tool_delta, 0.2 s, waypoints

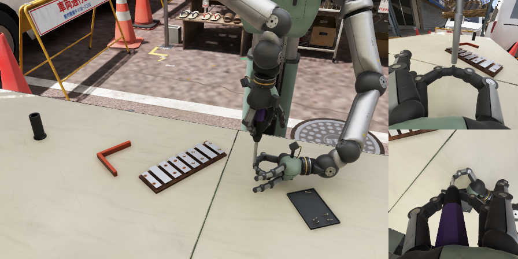R 194 592 893, 1 100 2, 82 -1 57, 22, tips 0 -22 144, 23 87 142, 0 18 145, -23 78 145. L 192 734 893, -100 0 -1, -1 0 100, 0, tips 0 7 129, 23 -84 142, 0 -5 130, -23 -84 142. Base. Camera 808, 0 56 83, 100 -1 0

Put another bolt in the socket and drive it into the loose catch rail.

R501500499499500495485t500523491i500502498m500465480r500500500 L500500500t500497498i500500500m500504497r500500500 B500500500
